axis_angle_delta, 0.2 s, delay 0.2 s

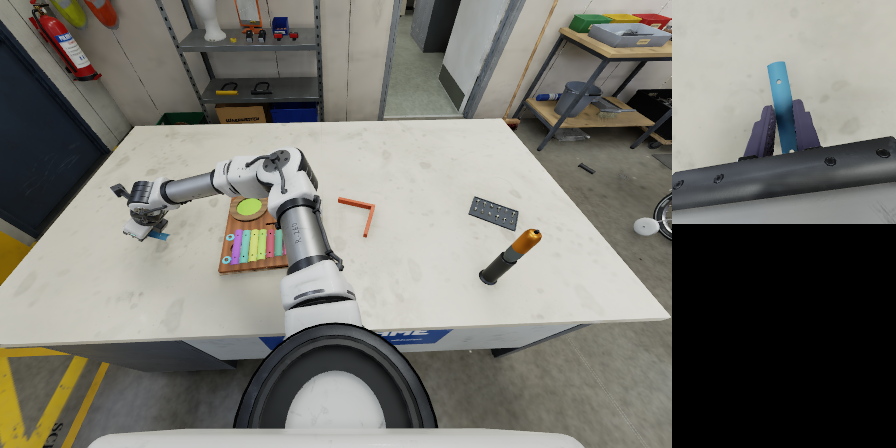R 683 558 63, 18 58 -80, 96 -26 3, 21. Base. Head 0 52. Camera 245 0 653, 62 0 -79, 0 -100 0

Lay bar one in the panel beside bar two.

position: -0.9 -5.9 0.6; rotation: -0.09 -0.09 -0.99 17.3; gripper: 1.5
head: -0.1 0.0
